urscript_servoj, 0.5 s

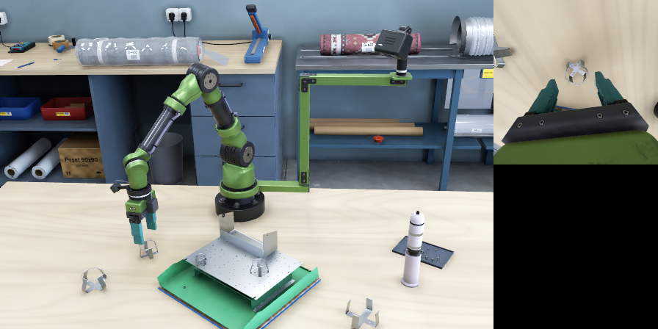R joints 29 21 -13 115 -7 53 -140, 285 -240 80, 0 0 -100, -98 18 0, 71. Camera 1553 246 907, -90 -13 -42, -12 99 -4
servoj([0.5091, 0.3631, -0.2239, 1.9998, -0.1249, 0.9208, -2.4369])
rq_move(62)

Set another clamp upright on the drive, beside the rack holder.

servoj([0.5062, 0.3745, -0.2241, 2.0044, -0.1211, 0.9034, -2.4277])
rq_move(75)
